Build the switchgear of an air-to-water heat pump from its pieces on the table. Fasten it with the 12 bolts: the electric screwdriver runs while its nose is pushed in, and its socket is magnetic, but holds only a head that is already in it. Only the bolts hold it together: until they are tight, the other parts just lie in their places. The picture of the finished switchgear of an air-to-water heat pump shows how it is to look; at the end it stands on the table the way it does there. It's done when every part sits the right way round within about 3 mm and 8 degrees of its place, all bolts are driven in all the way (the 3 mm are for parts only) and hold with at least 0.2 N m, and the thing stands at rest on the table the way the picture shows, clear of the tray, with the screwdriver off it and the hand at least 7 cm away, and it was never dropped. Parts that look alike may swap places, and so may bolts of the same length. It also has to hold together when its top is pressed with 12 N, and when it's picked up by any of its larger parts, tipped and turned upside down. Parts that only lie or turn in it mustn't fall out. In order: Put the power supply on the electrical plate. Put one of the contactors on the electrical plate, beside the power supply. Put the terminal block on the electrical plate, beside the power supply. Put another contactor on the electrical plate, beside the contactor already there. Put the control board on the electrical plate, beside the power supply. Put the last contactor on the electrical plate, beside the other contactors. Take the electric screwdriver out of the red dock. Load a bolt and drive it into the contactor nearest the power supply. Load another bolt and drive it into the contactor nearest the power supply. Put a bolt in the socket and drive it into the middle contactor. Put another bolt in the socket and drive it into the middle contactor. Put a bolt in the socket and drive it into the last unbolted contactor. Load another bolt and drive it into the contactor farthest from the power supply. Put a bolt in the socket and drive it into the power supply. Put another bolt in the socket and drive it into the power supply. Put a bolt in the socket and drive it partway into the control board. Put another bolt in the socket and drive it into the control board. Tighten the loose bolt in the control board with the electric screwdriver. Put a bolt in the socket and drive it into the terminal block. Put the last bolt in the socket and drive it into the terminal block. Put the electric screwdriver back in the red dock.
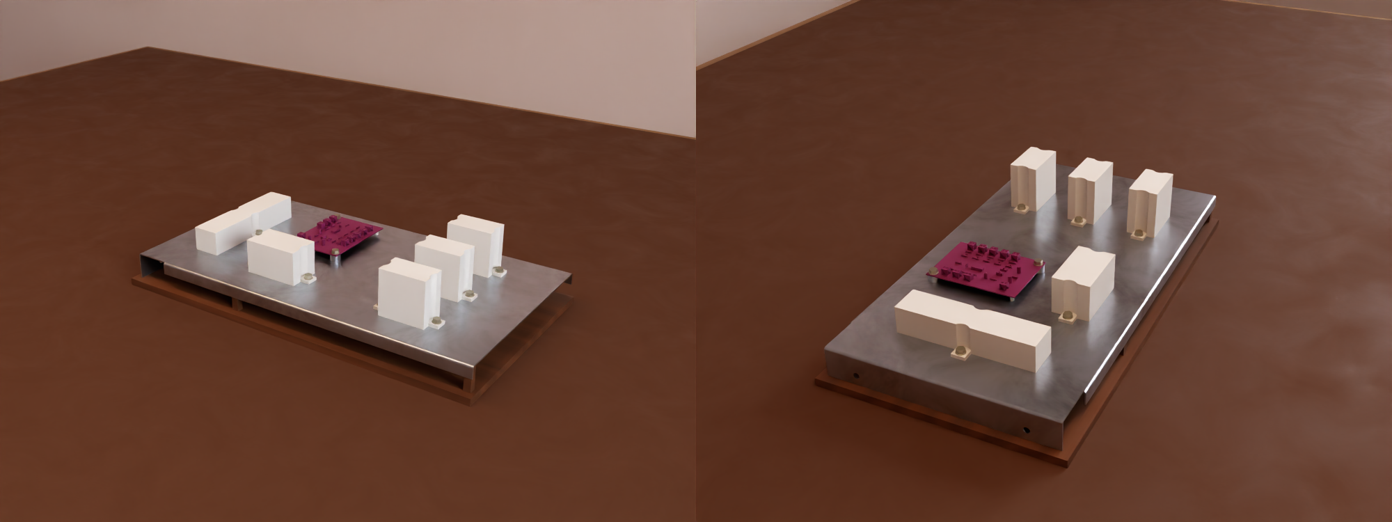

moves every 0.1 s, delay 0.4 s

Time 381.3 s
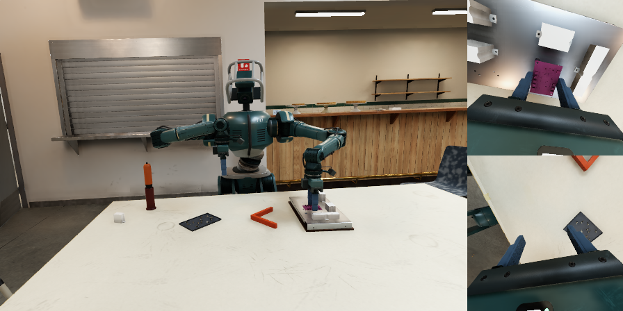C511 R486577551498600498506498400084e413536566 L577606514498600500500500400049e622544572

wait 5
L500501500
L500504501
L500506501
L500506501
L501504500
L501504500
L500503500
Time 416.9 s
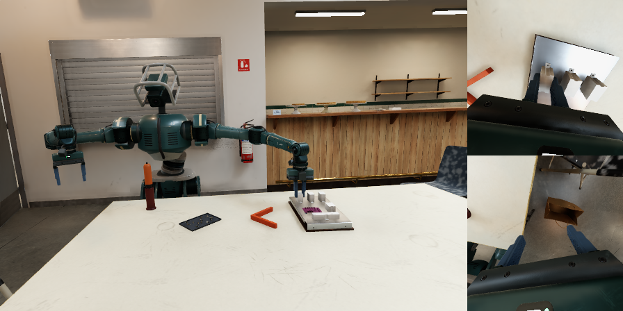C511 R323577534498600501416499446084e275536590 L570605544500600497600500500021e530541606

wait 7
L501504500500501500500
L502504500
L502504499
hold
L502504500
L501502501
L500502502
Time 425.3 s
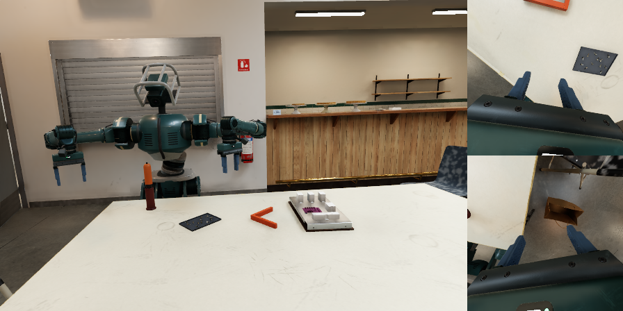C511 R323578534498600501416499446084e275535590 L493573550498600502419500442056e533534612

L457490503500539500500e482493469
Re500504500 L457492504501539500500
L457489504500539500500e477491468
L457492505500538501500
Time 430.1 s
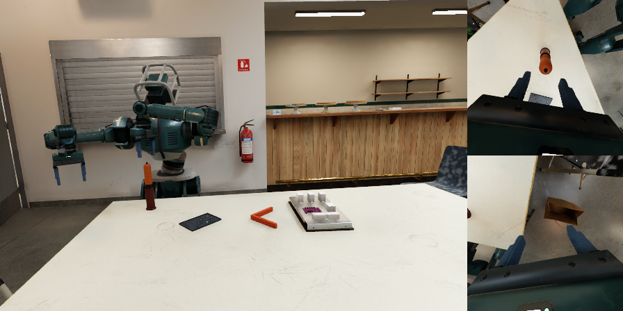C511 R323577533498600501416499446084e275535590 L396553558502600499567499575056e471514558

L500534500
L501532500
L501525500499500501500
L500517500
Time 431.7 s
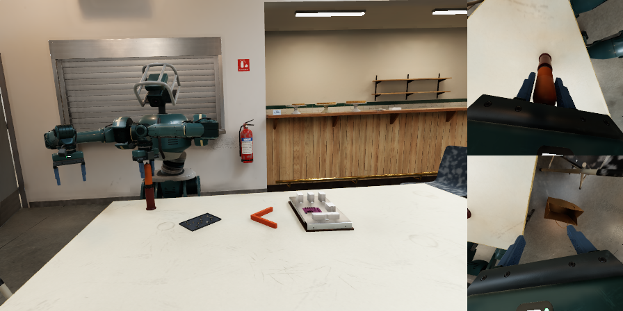C511 R323577533498600501416499446084e275535590 L395578559502600499567500575034e472527556

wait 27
L499495499
L499489500
L499480500
L500473500
L500467500
L500462500
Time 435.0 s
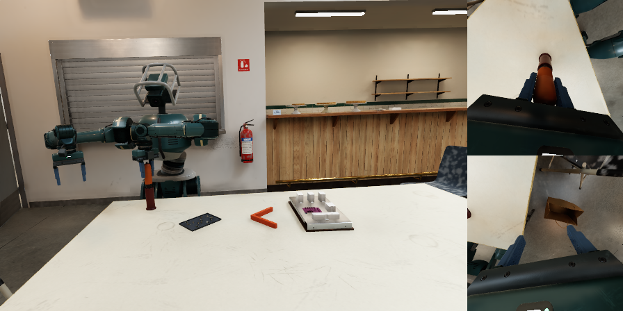C511 R323577533498600501416499446084e275535590 L395577559502600499567500575034e471527556

L500460499
L499459497
L500462498e497478505
R500500500500500500520 L501467500e499476507
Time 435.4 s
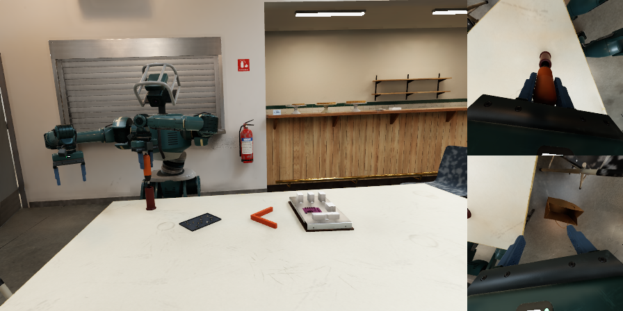C511 R323577533498600501416499446084e275535590 L395565559502600499567500574034e471521557

R503503498500499500500 L506478498500498500500
R508508494500497500500 L514490494500495500500
R515514489500494500500 L525496489500492500500e524496506
R522519484500492500500 L534497485500489500500e533489512
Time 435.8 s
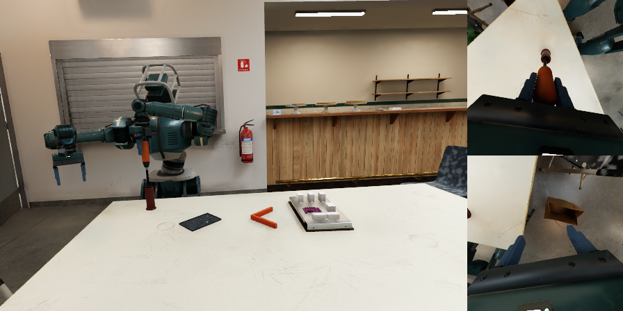C511 R323577533498600501416499446084e275535590 L395549558502600499567500574034e470513559

R526522481500491500500 L540495482500486500500e537489515
R527524479499491500500 L543494482500485500500
R525524480499491500500 L543494482500485500500
R524523481500491500500 L544495482500485500500
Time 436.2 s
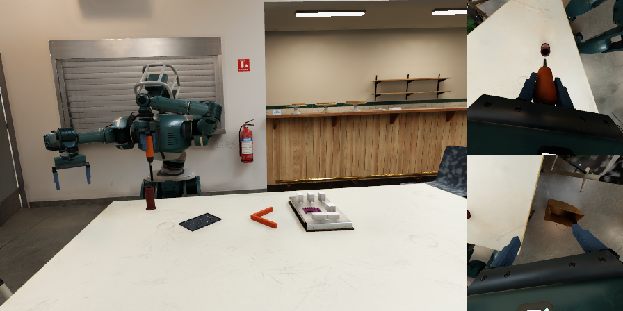C511 R327581530498600501419499441104e277537587 L402545555502600499560500580034e475508561

R520518485500493500500 L544495482500485499500
R515513490499495500500 L544495481500485499500
R508507494499497500500 L543495481500486499500e525499518
L542495481500486500500e522492521
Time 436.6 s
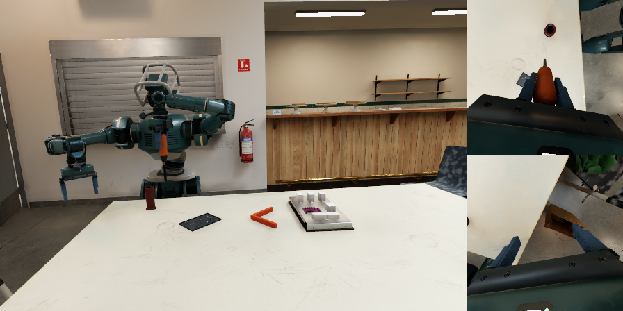C511 R338592522498600501428499431104e285541577 L420543548502600500541500591034e491507567

L542495481500486500500
L541496482500486500500
L535497485500489500500
L523498489500492500500
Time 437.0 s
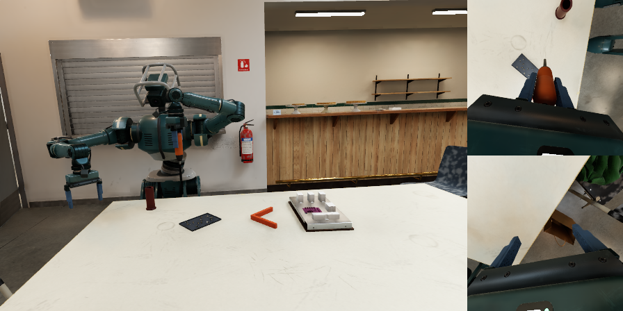C511 R344596518498600501433499426104e290543571 L439541539502600500521499598034e503508574

L512498493
hold
hold
hold
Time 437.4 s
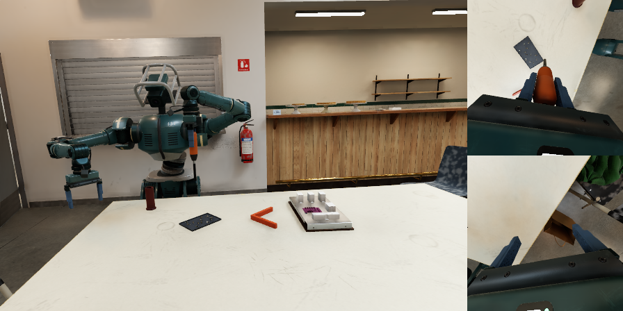C511 R344596518498600500433499426104e290544571 L455540532501600501503499600034e510508581

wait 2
B500501500
B500504500
B500507500
L501499500500499500500 B501510500
B501513500
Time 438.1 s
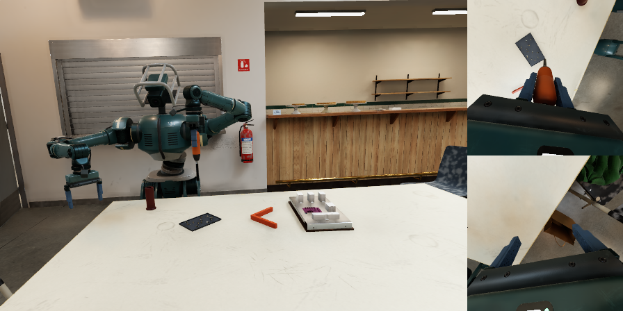C511 R344596518498600500433499426104e290544571 L457540531502600501501499600034e511509581

B501516500
B501518500
B501521500
B501524500
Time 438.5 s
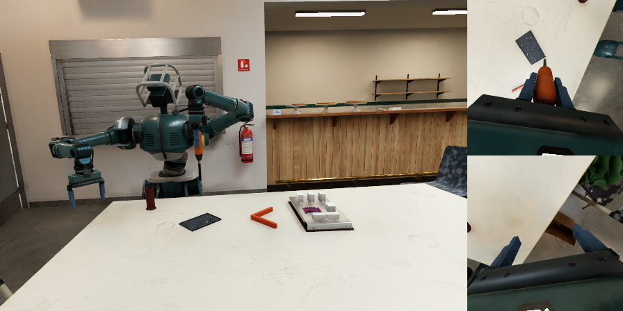C511 R347596518498600500433499426104e293544571 L460540531502600501500499600034e513509581

B501527500
B502529500
B502531500
B502533500
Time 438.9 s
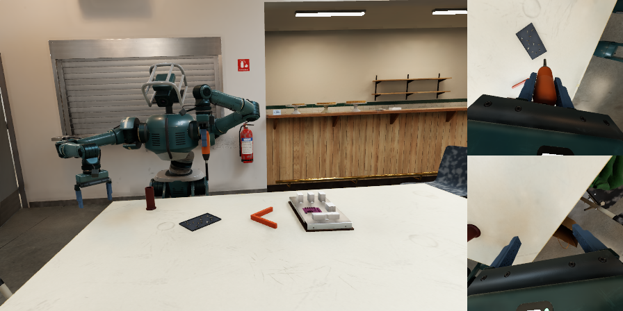C511 R355596518498600500433499426104e301544571 L468540531502600501500499600034e521509581

B502534500
B502535500
B502537500
B502538500
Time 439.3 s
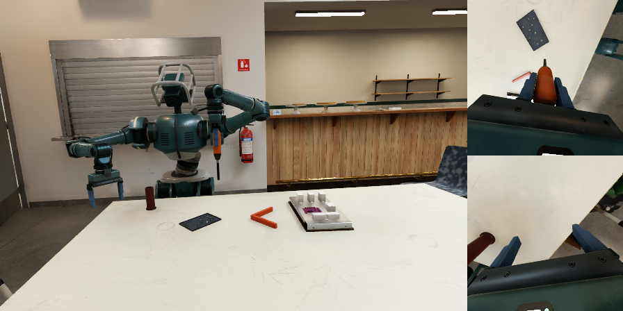C511 R368596518498600500433499426104e313544571 L481540531502600501500499600034e533509581

B502539500
B502540500
B502541500
B502541499
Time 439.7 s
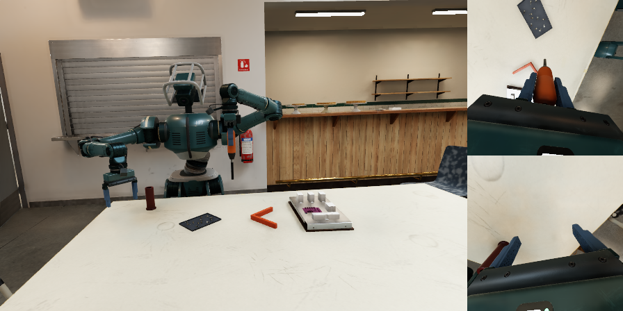C511 R383596518498600500433499426104e328544571 L497540531502600501500499600034e548509581

B502541499
B502540500
B502540500
B502539500
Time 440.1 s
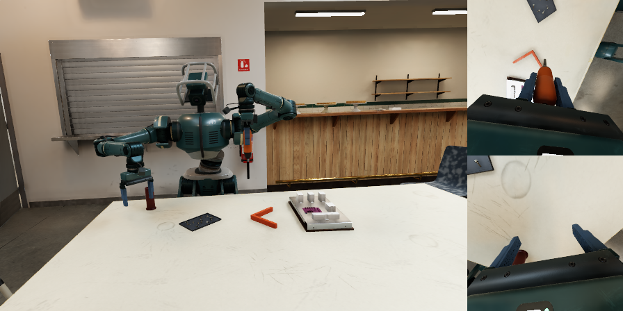C511 R400596518498600500433499426104e345544571 L514540531502600501500499600034e565509581

B502537500
B502536500
B502535500
B502534500
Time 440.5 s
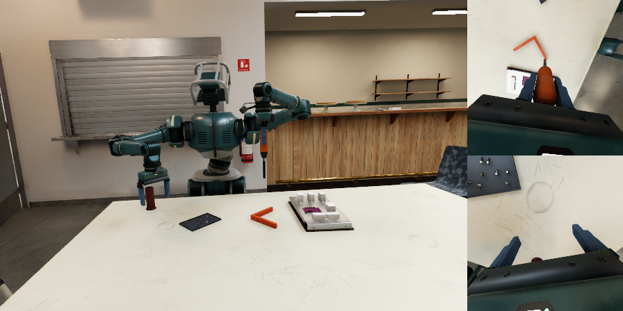C511 R417596518498600500433499426104e362544571 L531540531502600501500499600034e582509581

B502533500
B502530500
B501528500
B501525500
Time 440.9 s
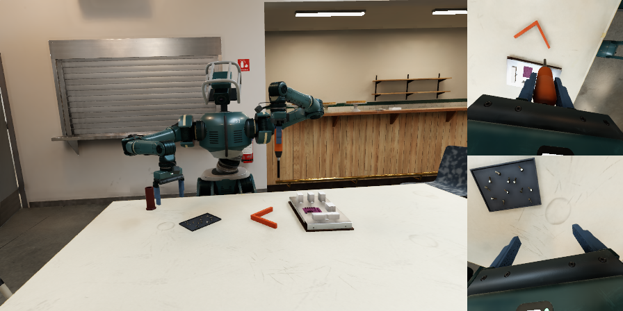C511 R432596518498600500433499426104e377544571 L546540531502600501500499600034e598509581

B501522500
B501520500
B501517500
B501515500
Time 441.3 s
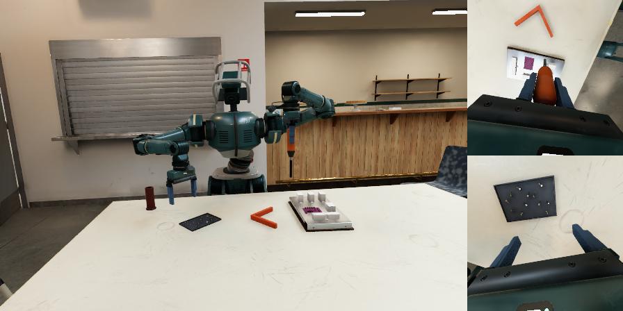C511 R445596518498600500433499426104e391544571 L559540531502600501500499600034e611509581

B501512500
B500509500
B500505500
hold
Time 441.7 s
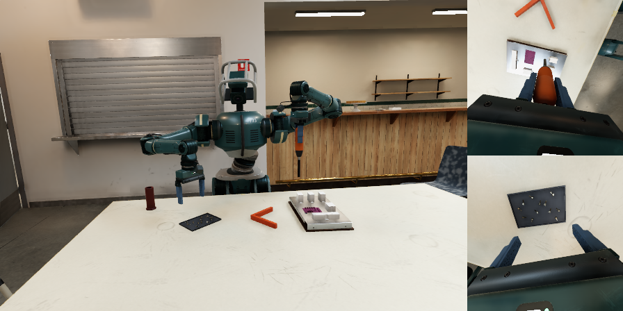C511 R453596518498600500433499426104e399544571 L567540531502600501500499600034e619509581

hold
hold
hold
hold
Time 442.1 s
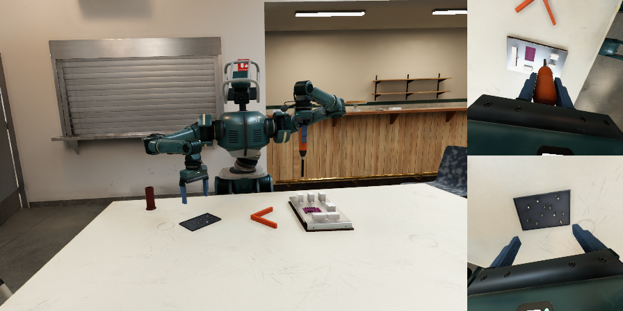C511 R457596518498600500433499426104e403544571 L570540531502600501500499600034e623509581

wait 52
R500501500500503500460
R501502500500510500460
R502504500500519500460
R503505499500529500460
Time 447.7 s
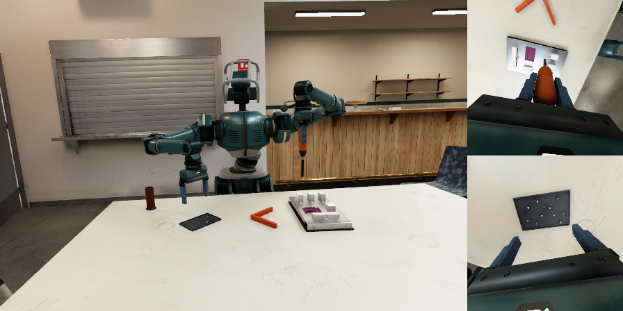C511 R456596518498600500433499426104e403544571 L570540531502600501500499600034e623509581

R504507499500537500460
R505508498500543500460
R505508498500545500460
R505509499500547500460
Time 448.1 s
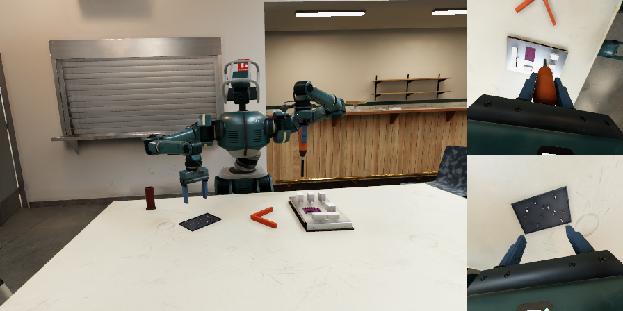C511 R457598518498600501419499441076e404544571 L570540531502600501500499600034e623509581

R504509499500547500466
R505509499500547500500
R506509499500547500500
R506509499500547500500
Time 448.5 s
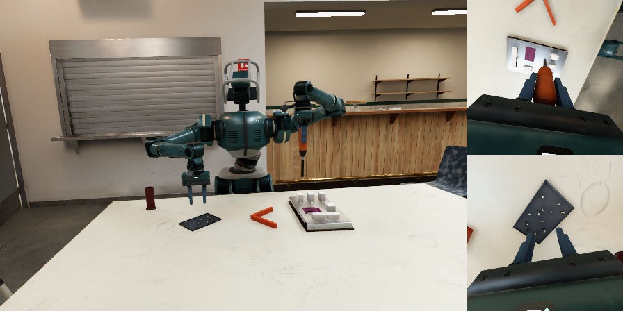C511 R459601517499600502400499500040e405547570 L570540531502600501500499600034e623509581

R504509500500546500500e503504498
R504510500500546500500
R505511499500543500500
R505512499500538500500
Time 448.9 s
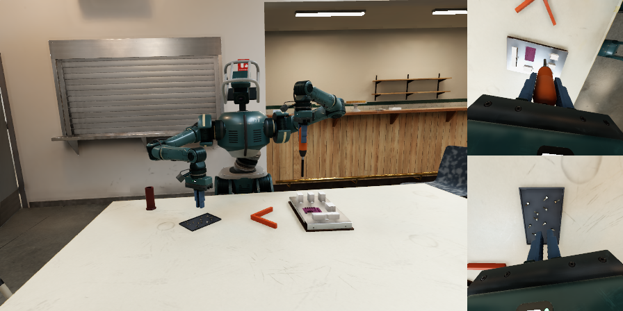C511 R461605516501600502423499564010e407550569 L570540531502600501500499600034e623509581

R503514499500530500500
R501515500500518500500
R501513500500508500500
hold
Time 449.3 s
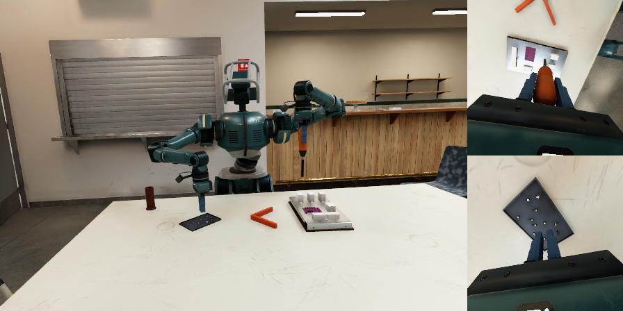C511 R463609516502600502477499597010e409552568 L570540531502600501500499600034e623509581

hold
hold
hold
hold
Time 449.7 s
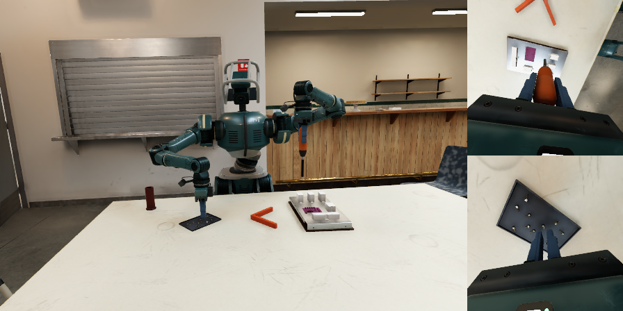C511 R464615516502600501500499600010e410556568 L570540531502600501500499600034e623509581

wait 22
R500504500
R499508500
R499510500
R499509500
R500506500
hold
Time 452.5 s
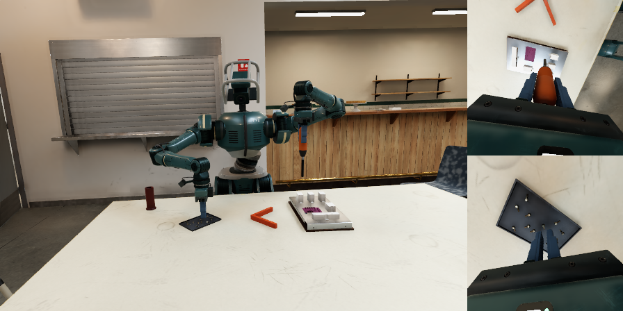C511 R464615516502600501500499600010e410556568 L570540531502600501500499600034e623509581

R500500500500500500503
R500501500500500500503
R500501499500500500495
hold
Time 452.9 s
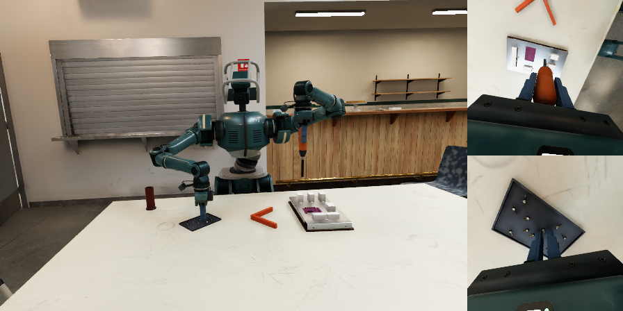C511 R464619516502600502500498600010e410557569 L570540531502600501500499600034e623509581

hold
hold
hold
R499501501
